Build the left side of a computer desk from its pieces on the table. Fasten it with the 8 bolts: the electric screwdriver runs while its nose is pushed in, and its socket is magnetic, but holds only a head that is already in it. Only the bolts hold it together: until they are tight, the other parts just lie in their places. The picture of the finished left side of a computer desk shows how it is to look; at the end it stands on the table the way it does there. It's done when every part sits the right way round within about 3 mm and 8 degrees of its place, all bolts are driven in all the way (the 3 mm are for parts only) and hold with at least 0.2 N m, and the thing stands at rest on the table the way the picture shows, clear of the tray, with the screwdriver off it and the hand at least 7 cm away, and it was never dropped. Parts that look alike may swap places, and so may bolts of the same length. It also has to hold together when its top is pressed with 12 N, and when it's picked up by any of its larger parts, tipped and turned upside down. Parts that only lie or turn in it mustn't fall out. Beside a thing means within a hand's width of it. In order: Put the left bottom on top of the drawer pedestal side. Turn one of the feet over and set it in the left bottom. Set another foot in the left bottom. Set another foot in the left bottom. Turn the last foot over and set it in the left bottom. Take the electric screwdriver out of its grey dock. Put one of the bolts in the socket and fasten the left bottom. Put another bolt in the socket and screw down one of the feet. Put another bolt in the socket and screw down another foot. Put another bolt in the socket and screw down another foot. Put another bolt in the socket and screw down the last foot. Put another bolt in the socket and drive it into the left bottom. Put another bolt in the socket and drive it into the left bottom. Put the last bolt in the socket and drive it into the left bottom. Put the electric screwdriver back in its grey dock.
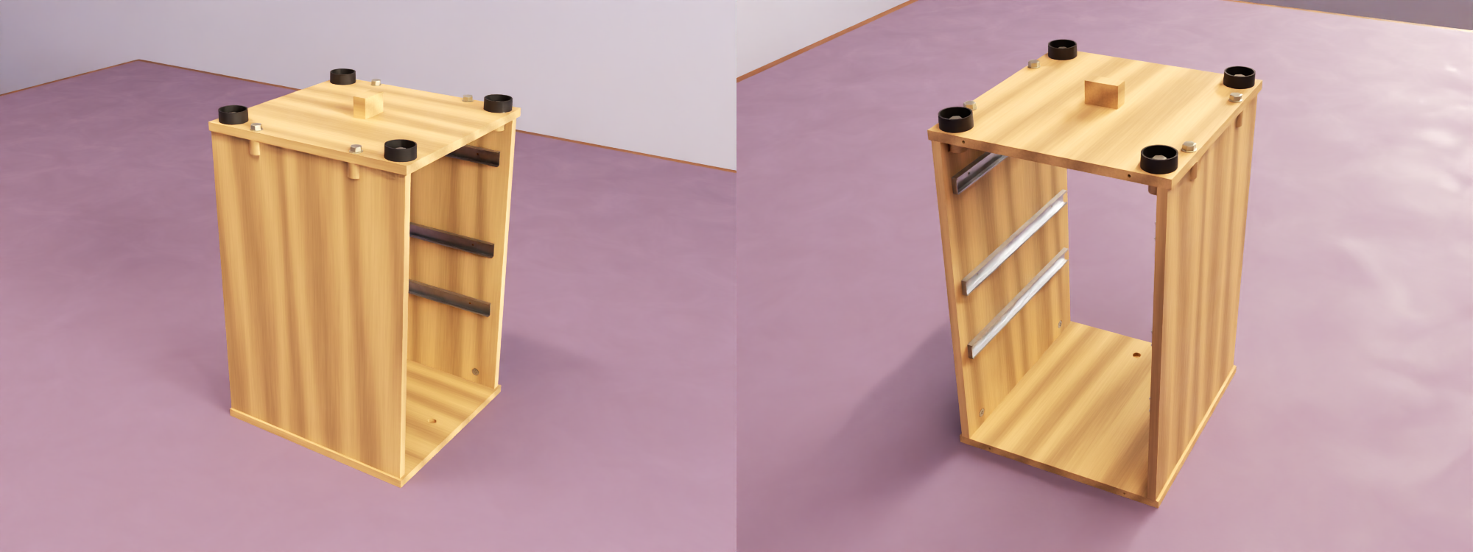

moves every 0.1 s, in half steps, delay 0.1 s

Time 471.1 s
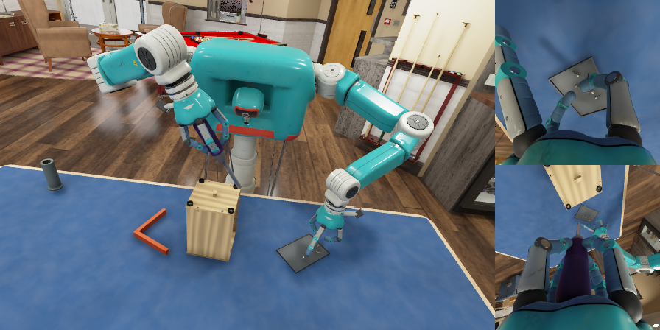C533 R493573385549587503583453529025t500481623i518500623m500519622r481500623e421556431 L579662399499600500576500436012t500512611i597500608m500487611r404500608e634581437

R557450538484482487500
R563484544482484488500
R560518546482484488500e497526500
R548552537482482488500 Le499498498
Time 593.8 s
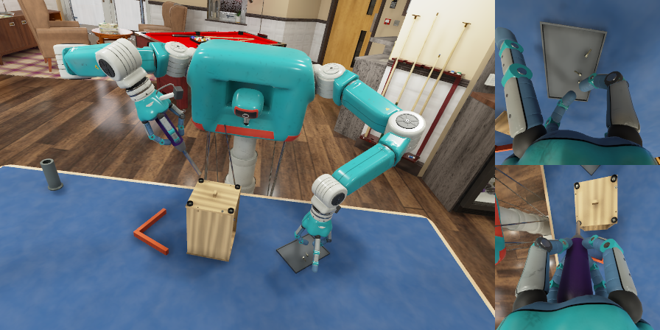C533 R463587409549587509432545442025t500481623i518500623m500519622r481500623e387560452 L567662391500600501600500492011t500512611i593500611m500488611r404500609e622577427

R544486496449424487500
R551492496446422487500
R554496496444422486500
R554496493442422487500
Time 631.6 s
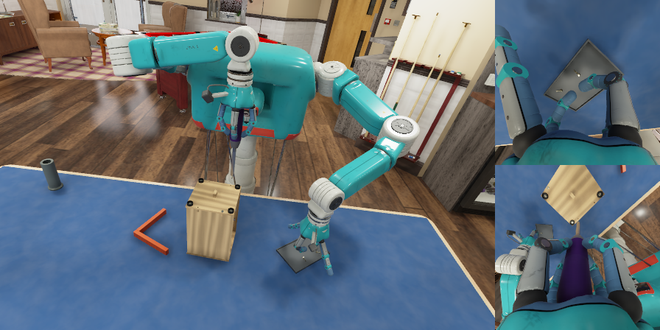C533 R503582411501600498514502599025t500480623i518500623m500519622r481500623e434546429 L564662387500600500411500453010t500512611i597500608m500489611r408500612e618581426

Ri471497482r531497480
Ri471497482r531497480
Ri471497482r531497480
R500496503i471497482r531497480
R500500503i471497482r531497480
R500504500i471497482r531497480
R500510500i471497482r531497480
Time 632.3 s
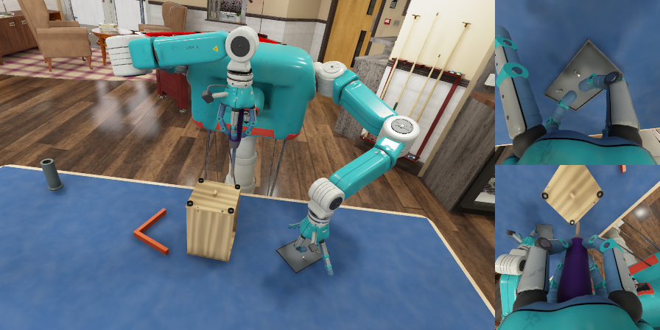C533 R503583411501600498514502599025t500480623i518500623m500519622r481500623e433546429 L564662387500600500411500453010t500512611i597500608m500489611r408500612e618581426

R500512500i471497482r531497480
R500512500i471497482r531497480
R500510500i471497482r531497480
R500508503i471497482r531497480
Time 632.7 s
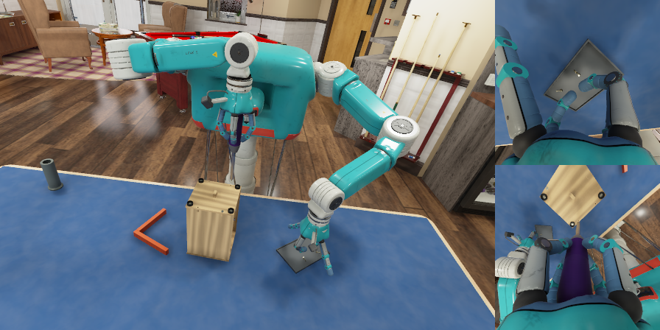C533 R503586411501600498514502599025t500480623i518500623m500519622r481500623e433549429 L564662387500600500411500453010t500512611i597500608m500489611r408500612e618581426

R500506503i471497482r531497480
R500504503i471497482r531497480
R500502503i471497482r531497480
Ri471497482r531497480
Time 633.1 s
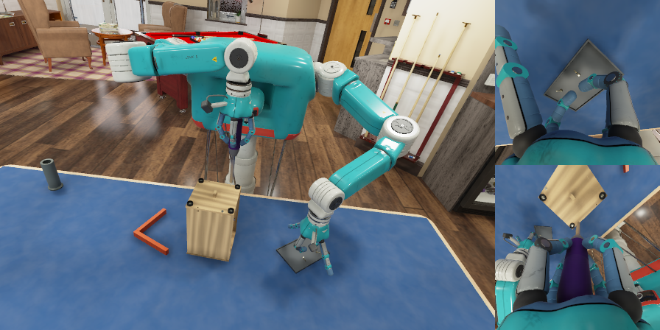C533 R502588411501600498514502599025t500480623i518500623m500519622r481500623e433549429 L564662387500600500411500453010t500512611i597500608m500489611r408500612e618581426

R501498502i471497482r531497480
Ri471497482r531497480
R500496503i471497482r531497480
R500494503i471497482r531497480
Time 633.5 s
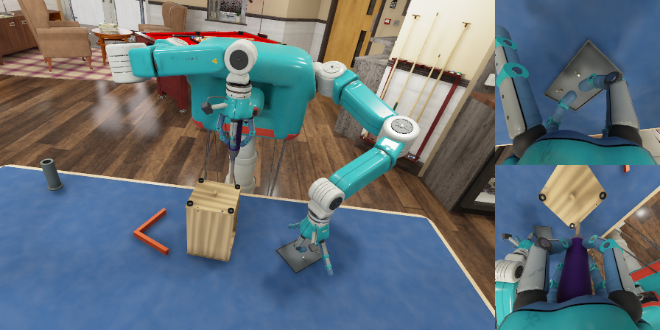C533 R502589411501600498514502599025t500480623i518500623m500519622r481500623e433550429 L564662387500600500411500453010t500512611i597500608m500489611r408500612e618581426

Ri471497482r531497480
Ri471497482r531497480
Ri471497482r531497480
Ri471497482r531497480
Ri471497482r531497480
Ri471497482r531497480
Ri471497482r531497480
Ri471497482r531497480
Ri471497482r531497480
R500500503i471497482r531497480
R500502503i471497482r531497480e498498501
R500504503i471497482r531497480
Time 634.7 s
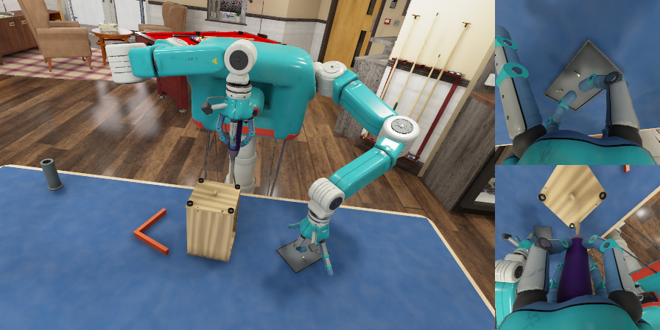C533 R502590411501600498514502599025t500480623i518500623m500519622r481500623e433550429 L564662387500600500411500454010t500512611i597500608m500489611r408500612e619581426

R501504502i471497482r531497480
R501504502i471497482r531497480
R500506503i471497482r531497480
R498506501i471497482r531497480
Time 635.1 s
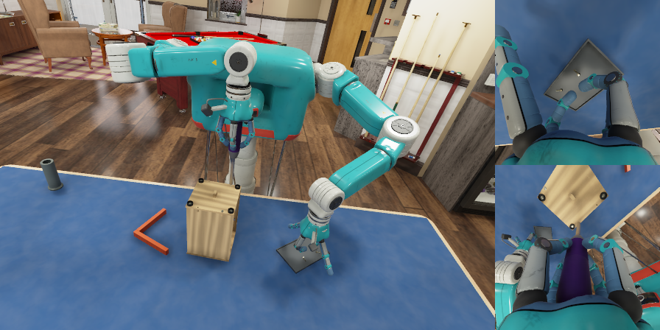C533 R503591411501600498514502599025t500481623i518500623m500519622r481500623e433550429 L564662387500600500411500453010t500512611i597500608m500489611r408500612e619581426

Ri471497482r531497480
R500504500i471497482r531497480
R501504502i471497482r531497480
R502504503i471497482r531497480
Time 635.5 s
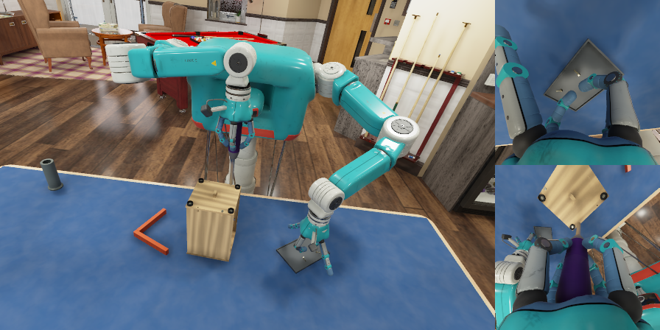C533 R503591410501600498514502599025t500480623i518500623m500519622r481500623e432550429 L564662387500600500411500453010t500512611i597500608m500489611r408500612e619582426

R502504503i471497482r531497480
R501504504i471497482r531497480
Ri471497482r531497480
R498504504i471497482r531497480
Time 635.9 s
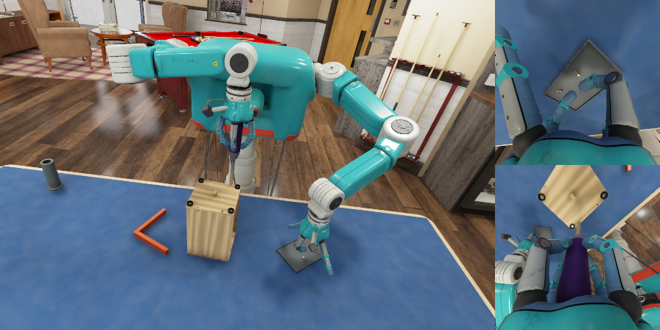C533 R503591411501600498514502599025t500481623i518500623m500519622r481500623e433550429 L564662387500600500411500453010t500512611i597500608m500489611r408500612e619582426

Ri471497482r531497480
R497504502i471497482r531497480
R497504502i471497482r531497480
R498506501i471497482r531497480
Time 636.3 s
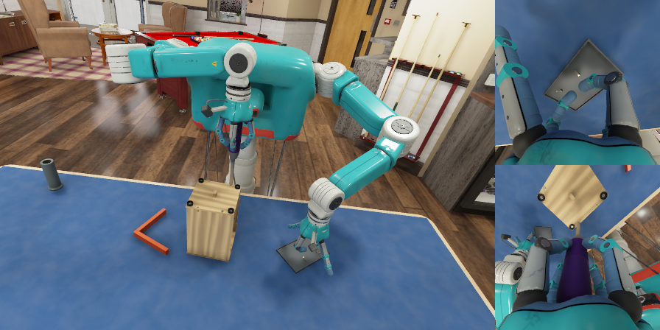C533 R502591411501600498514502599025t500481623i518500623m500519622r481500623e432550429 L564662387500600500411500453010t500512611i597500608m500489611r408500612e619582426

R501510502i471497482r531497480
R501512502i471497482r531497480
R500512503i471497482r531497480
R499512506498500501500i471497482r531497480
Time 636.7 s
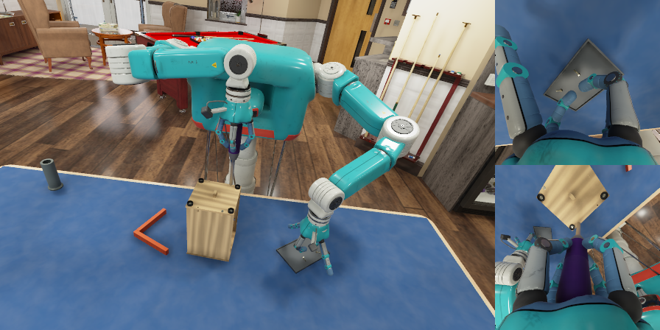C533 R503592411502600498514502599025t500481623i518500623m500519622r481500623e432551429 L564662387500600500411500453010t500512611i597500608m500489611r408500612e619581426

R500512507496500501500i471497482r531497480
R500514510494500502500i471497482m500473484r531497480
R500514510494500502500i471497482r531497480
R500514510494500502500i471497482r531497480
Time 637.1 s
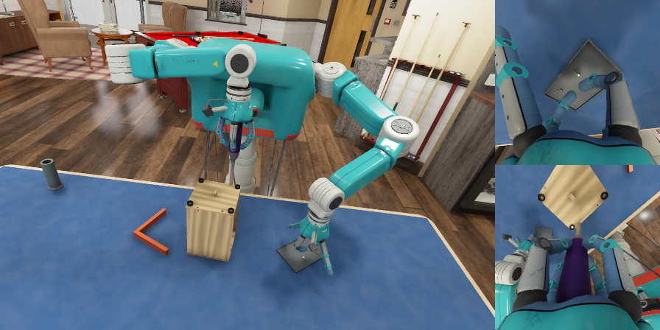C533 R503592412501600493514506599025t500481623i518500623m500519622r481500623e432551429 L564662387500600500411500453010t500512611i597500608m500489611r408500612e619581426

R500514510494500502500i471497482r531497480
R500516510494500502500i471497482r531497480
R500516507494500502500i471497482r531497480
Rt500520489r530500481
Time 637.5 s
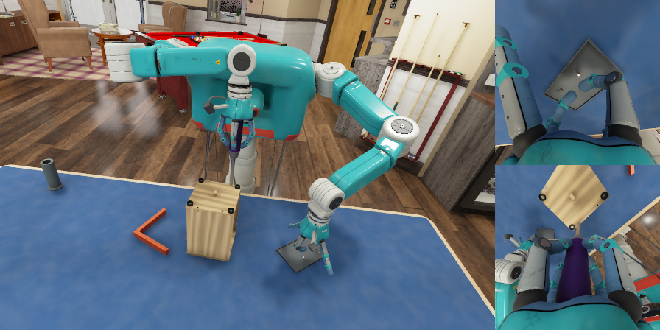C533 R503592414500599487513512598025t500481623i518500623m500519622r481500623e432550429 L564662387500600500411500453010t500512611i597500608m500489611r408500612e619582426

hold
hold
R498516501
hold
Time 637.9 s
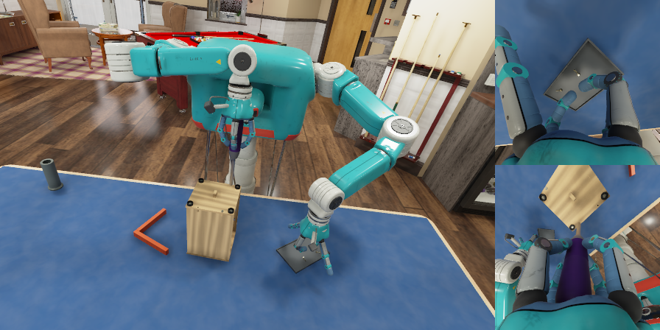C533 R503593414500599487513513598025t500481623i518500623m500519622r481500623e432550429 L564662387500600500411500453010t500512611i597500608m500489611r408500612e619582426

hold
hold
hold
hold
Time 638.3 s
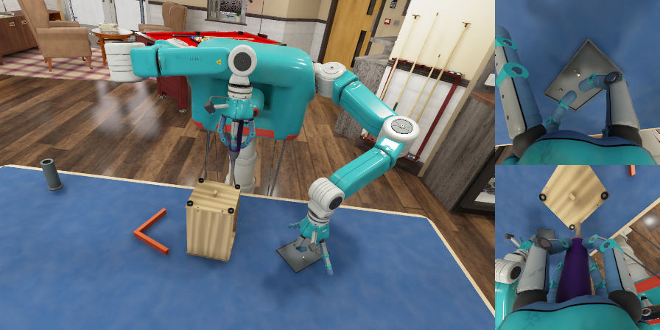C533 R503593414500599487513513598025t500481623i518500623m500519622r481500623e432550429 L564662387500600500411500453010t500512611i597500608m500489611r408500612e619582426

hold
hold
hold
hold
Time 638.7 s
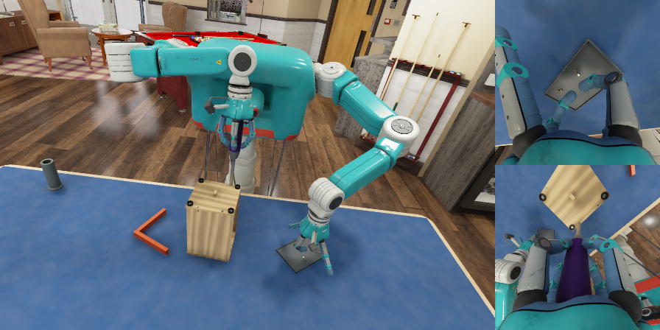C533 R503593414500599487513513598025t500481623i518500623m500519622r481500623e432550429 L564662387500600500411500453010t500512611i597500608m500489611r408500612e619581426

hold
hold
hold
hold
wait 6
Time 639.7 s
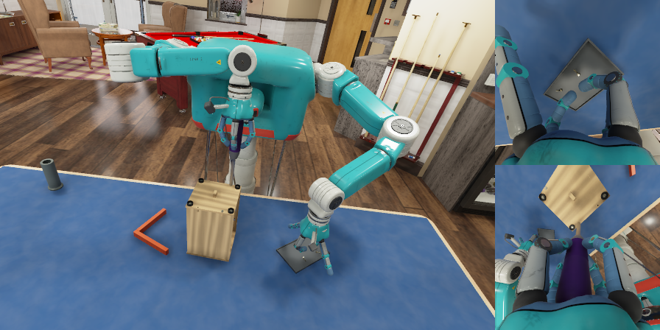C533 R503593414500599487513513598025t500481623i518500623m500519622r481500623e432550429 L564662387500600500411500453010t500512611i597500608m500489611r408500612e619581426

hold
hold
hold
hold
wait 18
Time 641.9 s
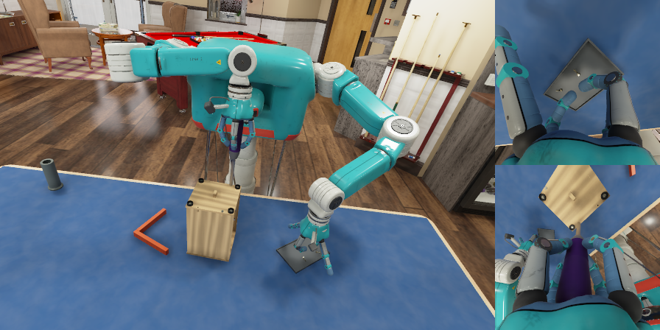C533 R503593414500599487513513598025t500481623i518500623m500519622r481500623e432550429 L564662387500600500411500453010t500512611i597500608m500489611r408500612e619581426

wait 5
R499510498503500500500
R498508497506500501500
R494502492508500497500
R487498489511500492500
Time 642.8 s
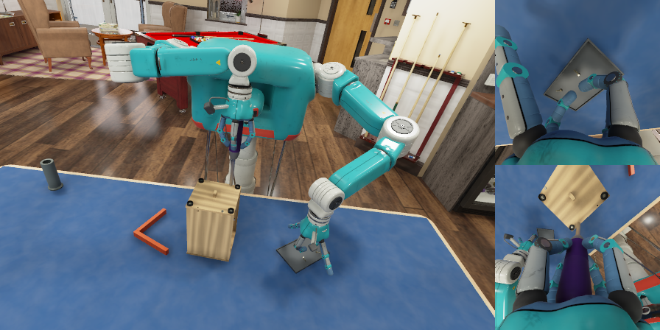C533 R503592413501599490513510599025t500481623i518500623m500519622r481500623e431550429 L564662387500600500411500453010t500512611i597500608m500489611r408500612e619582426

R476496487513500484500
R464498484513500474500
R455504485513500466500
R451508486512498462500
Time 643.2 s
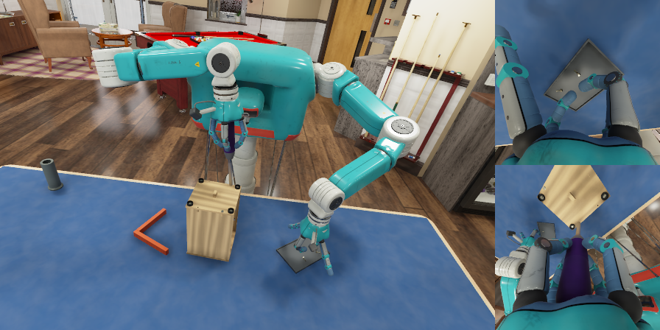C533 R496592410519598499514498599025t500481623i518500623m500519622r481500623e419557431 L564662387500600500411500453010t500512611i597500608m500489611r408500612e619581426

R451512490511498463500
R454514494509500464500e423550537
R465512495506500471500
R477506499503500480500
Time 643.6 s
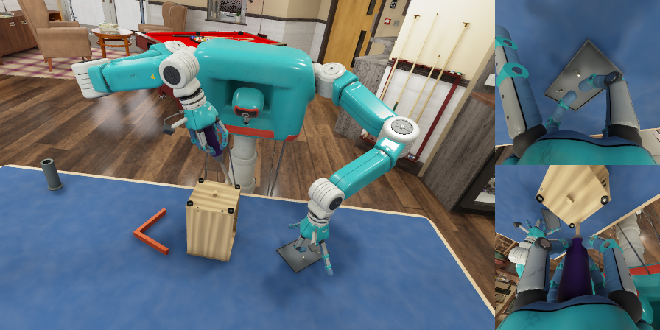C533 R487595408543590505512488599025t500481623i518500623m500519622r481500623e403567438 L564662387500600500411500454010t500512611i597500608m500489611r408500612e619582426

R488496501502500489500
R496488501
R494476499
R494466499500502500500
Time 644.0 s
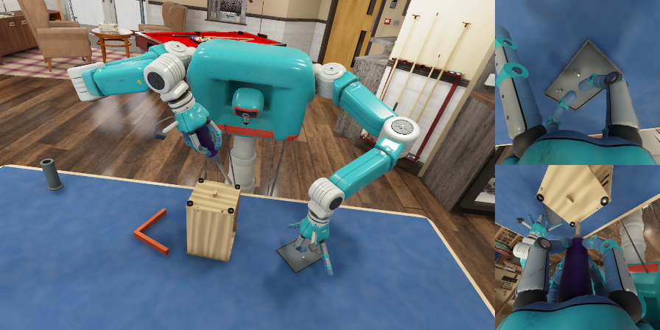C533 R486593408548588506511487599025t500481623i518500623m500519622r481500623e401568440 L564662387500600500411500453010t500512611i597500608m500489611r408500612e619582426

R503460498502510496500
R515460497505518494500
R537468493509526489500
R561478489511532485500
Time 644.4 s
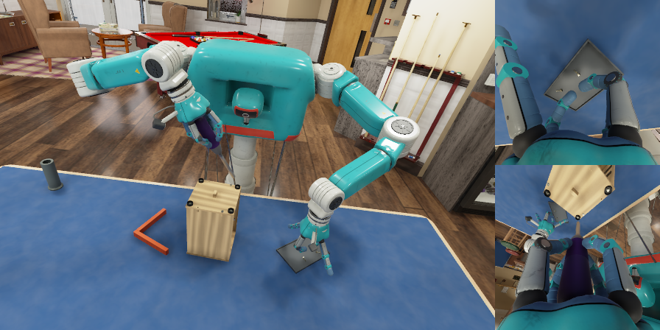C533 R489586406553585503522482596025t500481623i518500623m500519622r481500623e403565439 L564662387500600500411500453010t500512611i597500608m500489611r408500612e619582426

R571498486513536484500
R573516485515538480500e530520486
R567538487517538478500
R556556490517536478500
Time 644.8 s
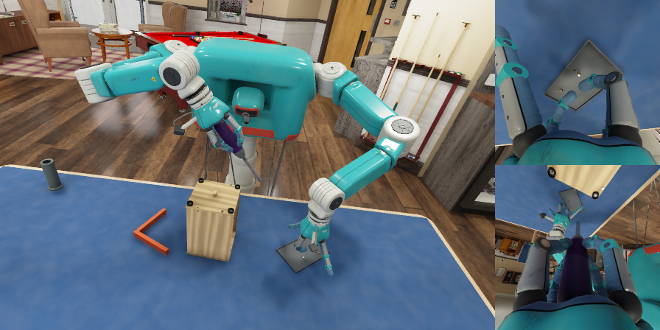C533 R505589402564577496544467584025t500481623i518500623m500519622r481500623e409569436 L564662386500600500412500453010t500512611i597500608m500489611r408500612e618581426

R540560494516530481500
R525542497512520486500
R513522501505510494500
R504504502500504497500
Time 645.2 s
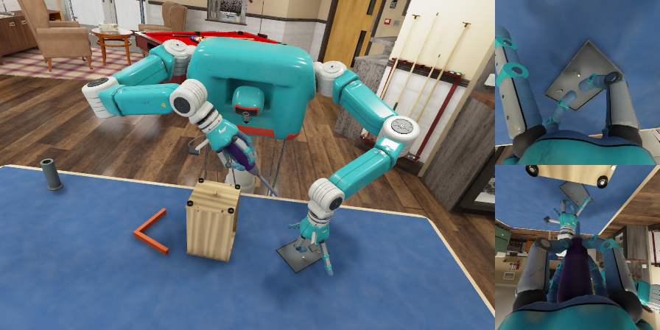C533 R512599401570571492553455572025t500481623i518500623m500519622r481500623e411578436 L564662387500600500411500453010t500512611i597500608m500489611r408500612e618581426

hold
R498496501
Rr530500482
hold
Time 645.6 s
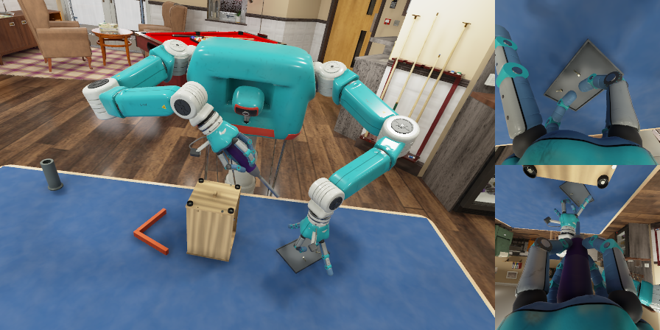C533 R512599401571570492553455572025t500481623i518500623m500519622r481500623e411579436 L564662387500600500411500453010t500512611i597500608m500489611r408500612e618581426

hold
Rr530500481
hold
hold
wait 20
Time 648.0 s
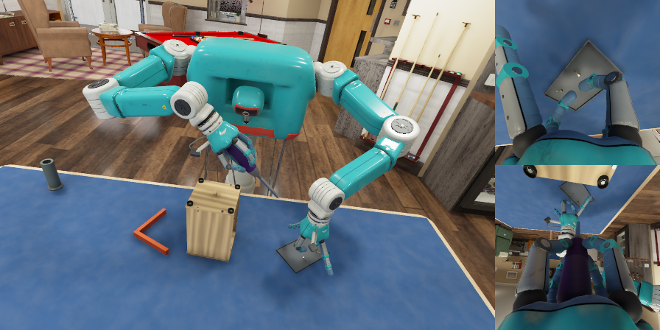C533 R512599401571570492553455572025t500481623i518500623m500519622r481500623e411579436 L564662387500600500411500453010t500512611i597500608m500489611r408500612e618581426

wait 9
Rt500519490
hold
hold
hold
hold
L501500502
L501508502
L500522500500502500500
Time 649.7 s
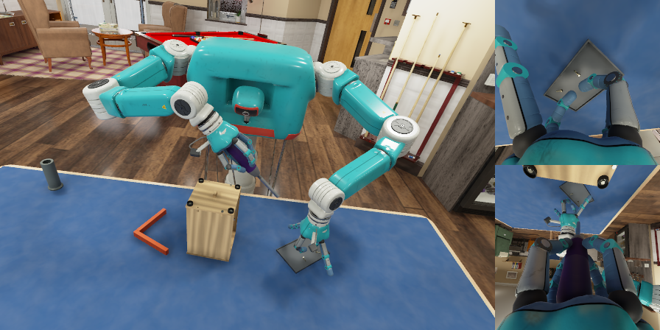C533 R512599401571570492553455572025t500480623i518500623m500519622r481500623e411579436 L564663387500600500411500453010t500512611i597500608m500489611r408500612e618582426

L499536498500504500500
L500540497
L500536500498502501500
L501528502
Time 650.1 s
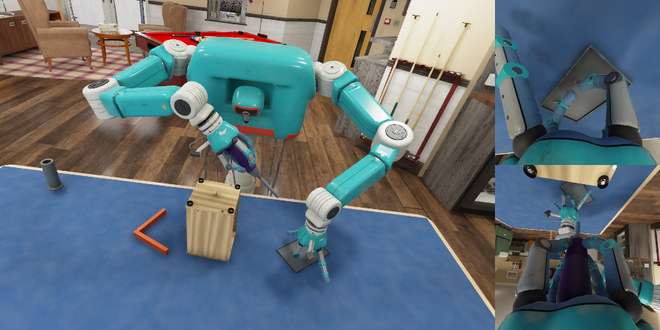C533 R512599401571570492553455572025t500480623i518500623m500519622r481500623e411579436 L564672386500600500411500455010t500512611i597500608m500489611r408500612e616586427

L498516501
L500506500
hold
hold
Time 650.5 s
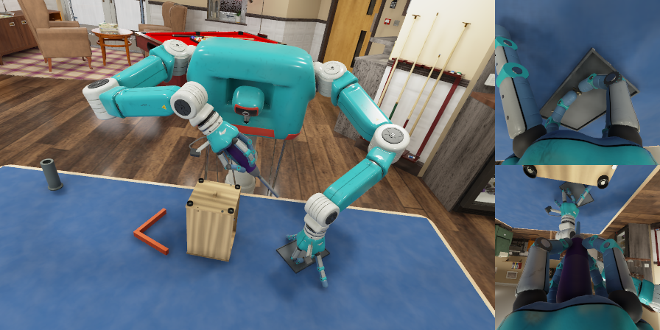C533 R512599401571570492553455572025t500480623i518500623m500519622r481500623e411579436 L564674386500600500410500456009t500512611i597500608m500489611r408500612e615588427

hold
hold
hold
hold
Lm500499501
hold
Lt500500501
hold
L500500503
L500502503
L501496502t500501500
hold
hold
hold
L500498503
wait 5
Lt500496500m500504500
L500498503t500495500m500505500
